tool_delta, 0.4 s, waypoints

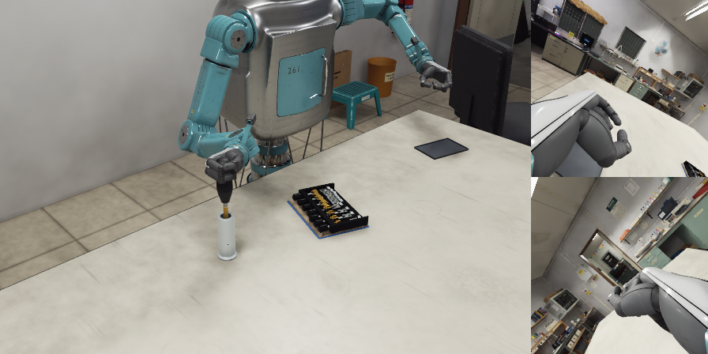R -61 582 1061, 46 -6 -89, -89 -3 -46, 0, tips 36 63 103, 20 35 72, 6 34 71. L 525 623 1717, -46 30 -83, -88 -2 48, 3, tips 17 -34 107, 18 -60 108, 7 -43 74. Base. Camera 823, 0 48 88, 100 0 0

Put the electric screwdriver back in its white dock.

R467498499500499500500t498503499i503510485m500511487 L500500500500500500501t500500500i499500500m500500500
